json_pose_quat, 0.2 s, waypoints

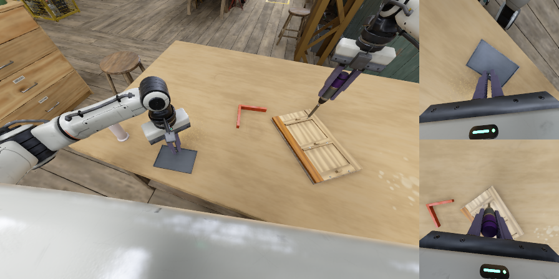R 636 -355 164, 1 0 -100, -35 -94 -1, 29. L 397 173 41, 1 0 -100, -64 77 0, 10. Base. Camera 140 10 531, 54 8 -84, 14 -99 0
{"right": {"position": [0.636, -0.355, 0.164], "rotation": [0.001, -0.984, 0.176, -0.007], "gripper": 0.029}, "left": {"position": [0.397, 0.173, 0.041], "rotation": [0.003, -0.340, 0.940, 0.000], "gripper": 0.010}, "base": [0.000, 0.000, 0.000]}

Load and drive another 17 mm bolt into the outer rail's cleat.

{"right": {"position": [0.636, -0.354, 0.164], "rotation": [-0.004, -0.984, 0.176, -0.010], "gripper": 0.000}}
